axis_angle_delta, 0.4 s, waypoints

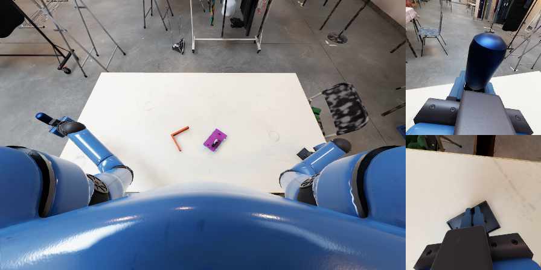R 347 -689 25, 8 -26 -96, -96 -29 0, 8. L 461 776 208, 32 88 -35, 94 -34 0, 36. Base. Head 0 63. Camera 94 1 821, 45 0 -89, 0 -100 0

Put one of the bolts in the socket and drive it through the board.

right position: 0.0 -0.1 -0.9; rotation: -0.98 -0.17 -0.04 0.2; gripper: 0.9
left position: 0.1 0.0 4.8; rotation: 0.91 -0.41 0.00 0.1; gripper: 0.1
base: 0.0 0.0 0.0
head: 0.1 0.0
